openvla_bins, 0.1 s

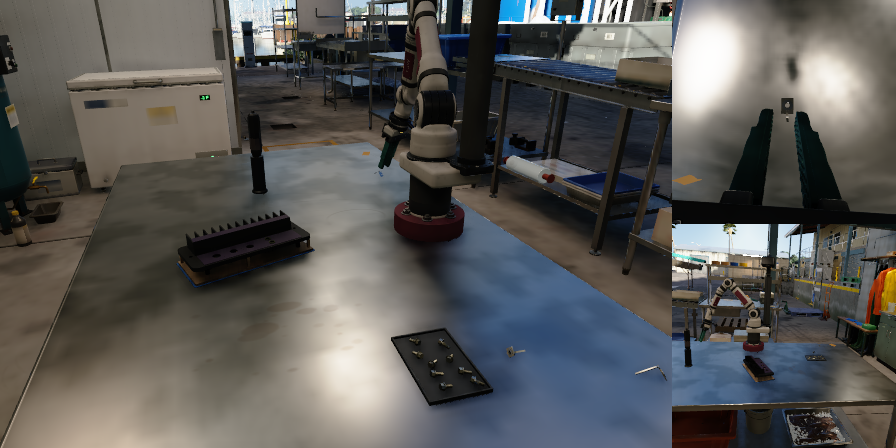R 160 -198 1541, -23 76 60, -71 29 -64, 21. Camera 480, -2 -92 -40

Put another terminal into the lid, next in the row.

128 129 128 128 126 127 66
